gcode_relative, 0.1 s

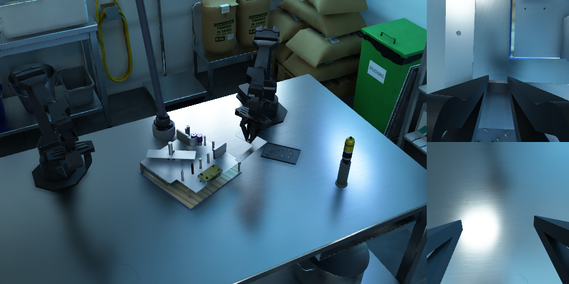R 322 -425 200, 0 0 -100, 1 100 0, 66. L 391 211 172, 11 -15 -98, -95 -31 -6, 17. Camera 1635 -504 1308, -71 32 -63, 42 91 -1

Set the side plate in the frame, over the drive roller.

T2 G91 G1 X-12.6 Y-17.3 Z-5.0 A-0.8 B0.0 C0.2 S12.5
